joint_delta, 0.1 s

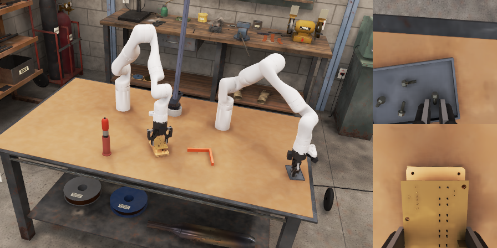R joints 47 45 5 91 -5 45 -7, 423 31 53, -1 -1 -100, -56 83 0, 67. L joints -37 52 22 83 -23 49 -26, 417 754 28, 0 0 -100, 100 7 0, 10. Camera 1915 461 1125, -84 -16 -52, -23 97 8

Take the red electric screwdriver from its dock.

R502505501495501502498490 L500501501501500498499499
